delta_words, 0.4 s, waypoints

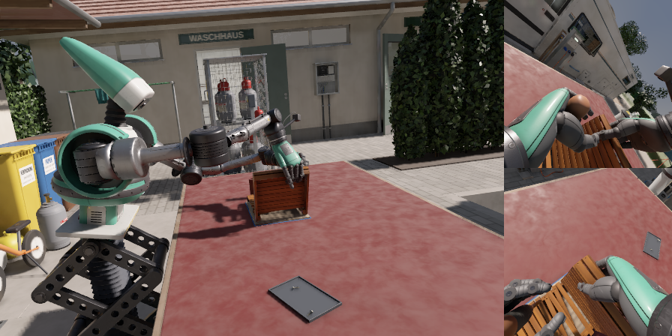R 112 316 1175, -2 90 44, 51 39 -77, 0, tips 26 48 124, 19 71 123, 3 52 127, -12 54 121, -28 103 103. L 137 285 1242, 1 8 -100, -100 -2 -1, 35, tips 12 -13 124, 21 -62 126, 4 -63 125, -13 -63 121, -27 -65 109. Base. Camera 481, -2 22 97, 100 9 0

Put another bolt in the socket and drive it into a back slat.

R left 2 up 1 away 5 tipnear 1 ccw 1 tipright 1t496540474i501485498m502483491r500500500l500500500 L left 1 near 5 tipnear 2 tipright 1 close 20t504479500i500500499m500500500r500500500l500500500 B500500500
